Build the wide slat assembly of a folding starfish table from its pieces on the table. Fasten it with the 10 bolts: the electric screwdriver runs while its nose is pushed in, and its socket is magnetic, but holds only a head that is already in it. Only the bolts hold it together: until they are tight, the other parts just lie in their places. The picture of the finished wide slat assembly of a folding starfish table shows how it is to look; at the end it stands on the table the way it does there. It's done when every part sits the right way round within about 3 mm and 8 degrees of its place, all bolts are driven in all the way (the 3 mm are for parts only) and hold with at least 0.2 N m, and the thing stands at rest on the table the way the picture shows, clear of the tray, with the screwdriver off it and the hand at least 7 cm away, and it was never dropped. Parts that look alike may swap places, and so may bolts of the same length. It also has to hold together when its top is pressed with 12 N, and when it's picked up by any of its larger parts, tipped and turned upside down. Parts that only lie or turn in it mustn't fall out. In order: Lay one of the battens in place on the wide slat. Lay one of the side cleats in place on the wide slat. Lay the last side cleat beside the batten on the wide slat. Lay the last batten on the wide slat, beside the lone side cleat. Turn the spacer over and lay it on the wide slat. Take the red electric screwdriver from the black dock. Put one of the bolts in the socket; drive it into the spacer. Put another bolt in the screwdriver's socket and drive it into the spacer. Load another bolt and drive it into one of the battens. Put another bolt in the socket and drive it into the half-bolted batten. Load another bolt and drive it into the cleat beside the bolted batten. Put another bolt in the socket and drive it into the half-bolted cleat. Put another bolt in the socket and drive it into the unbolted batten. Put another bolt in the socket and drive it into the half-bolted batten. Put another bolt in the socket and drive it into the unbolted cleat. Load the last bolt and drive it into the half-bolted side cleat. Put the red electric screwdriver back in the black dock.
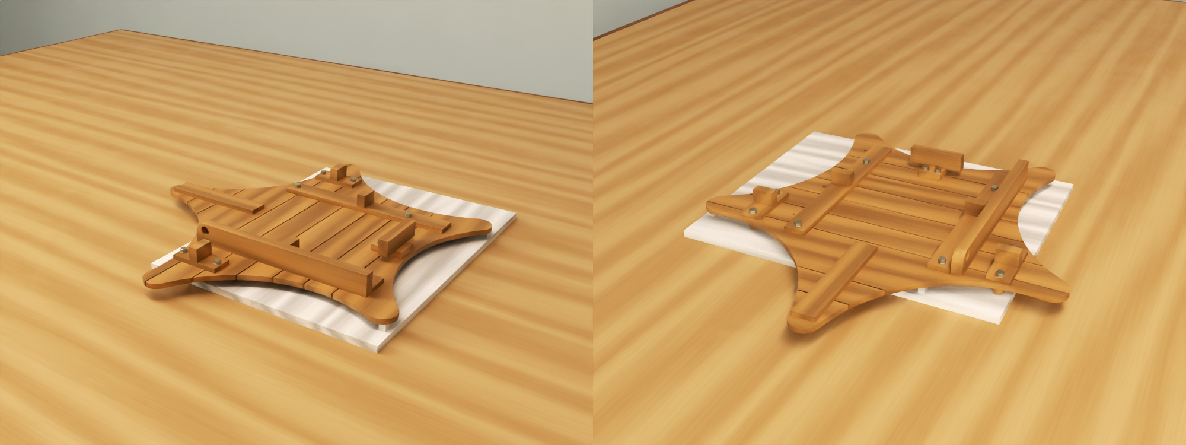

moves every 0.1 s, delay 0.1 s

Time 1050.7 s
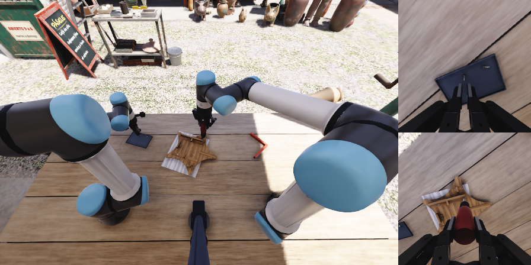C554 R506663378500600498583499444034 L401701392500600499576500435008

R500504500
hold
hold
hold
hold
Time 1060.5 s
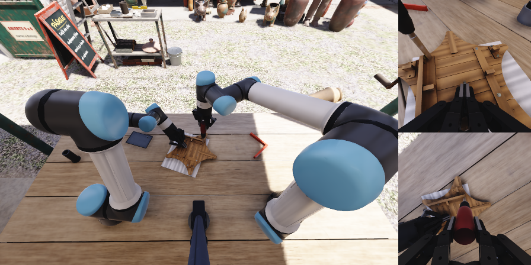C554 R506664378500600498583499444034 L477705371559571460444500417002

hold
hold
hold
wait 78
R501503499
R501501499
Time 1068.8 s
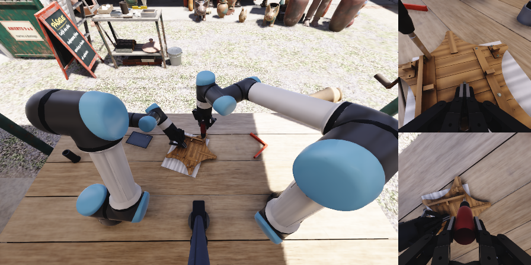C554 R506664378500600498583499444034 L477705371559571460444500417002

R500496500
R499490500
R498481499 L500498500
R496470499 L500495500
R494461499 L500491501498500497500
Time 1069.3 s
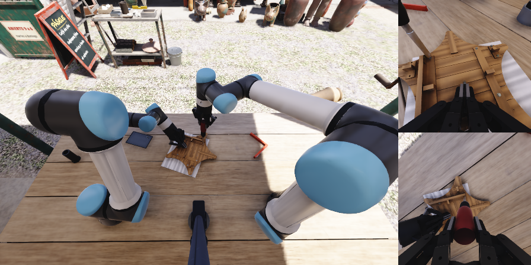C554 R506659378499600498583499444034 L477705371559571460444500417002

R492456499 L499487501496500494500
R487457498 L499486501493500490500
R481462497 L498487501490500487500
R471475495 L498488501489501485500
R462484493 L498488501489500484500
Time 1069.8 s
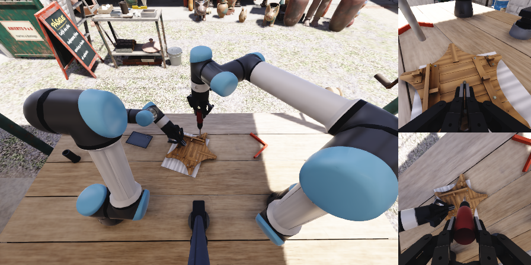C554 R500638376500600498583500444034 L477698371567558454444500417002

R458491492 L498488502488500483500
R459493493 L498489502488500483500
R469496495 L498489502489501485500
R480497496 L498490501490501486500
R490499498 L498492501492500489500
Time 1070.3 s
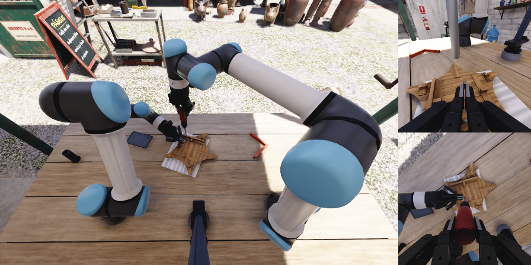C554 R480632372500600498583499444034 L476692372580527446444500417002

L498495501494500492500
hold
hold
hold
hold
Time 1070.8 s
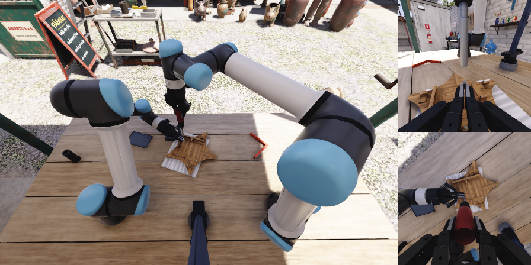C554 R477632372500600498583499444034 L475689372582512444444500417002

hold
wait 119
R500500500
R500504499
R501509499
R501512499
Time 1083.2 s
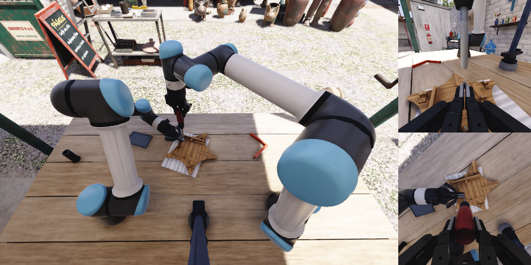C554 R477634372500600498583499444034 L475689372582512444444500417002

R500512500
R500510500
R500507500
R500505500
R500505500
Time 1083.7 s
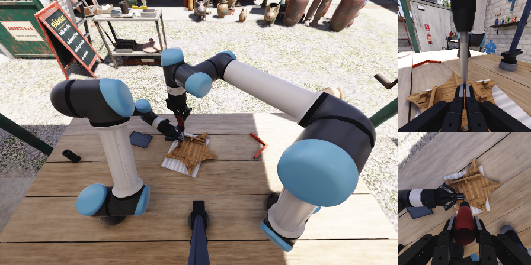C554 R477640372500600498583499444034 L475689372582512444444500417002

R500505500
R500505500 L500499500
R500505500
hold
R500504500
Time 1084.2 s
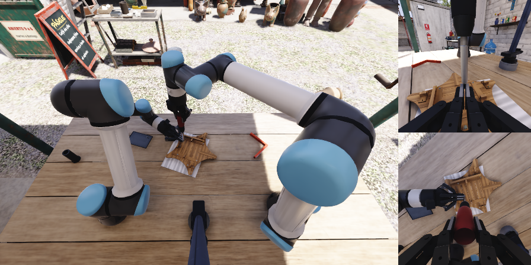C554 R477641372499600498583499444034 L475690372582513444444500417002

hold
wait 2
R500503500
R500504500
R499504500
R499504500
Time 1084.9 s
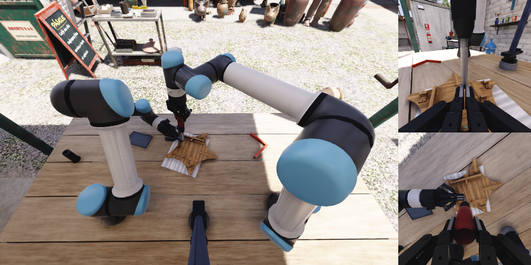C554 R477642372500600498583499444034 L475689372582513444444500417002

hold
R500503500
R500500500
R500498500
hold
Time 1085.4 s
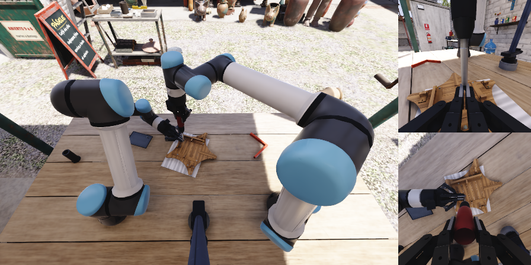C554 R477642372499600498583500444034 L475690372582513444444500417002

hold
hold
hold
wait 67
L500499500500500499504
hold
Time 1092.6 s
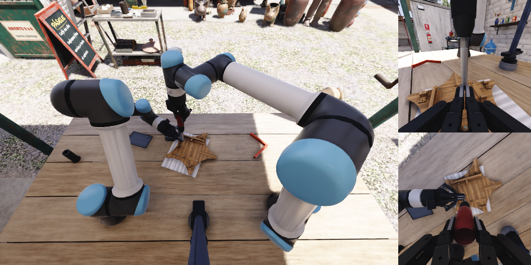C554 R477641372499600498583500444034 L475689372582512444444500417002

hold
L500500500
L499500501
L496498503
L492496505
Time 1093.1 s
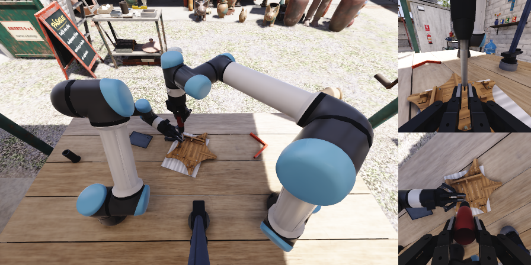C554 R477642372500600498583499444034 L475689372582512444444500417010

L487494509501500500500
R501501501 L482492511503500499500
R504499503 L480493512506501499500
R509498507 L481495510510502498500
R515497512 L485498507514502497500
